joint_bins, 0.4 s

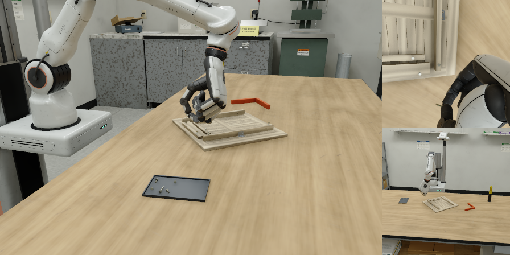R joints -4 30 83 -44 95 -20, 564 -15 862, -74 -21 -64, 67 -19 -71, 0, tips 24 59 154, 26 75 157, 9 62 97, -14 59 87, -31 57 79. Torso joints 380. Base. Camera 858 -913 1167, -28 90 -34, 96 29 -1

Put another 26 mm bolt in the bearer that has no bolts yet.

87 132 133 79 156 178 0 128 128 128 128 128 128 128 128 128 128 128 128 128 128 128 128 128 128 128
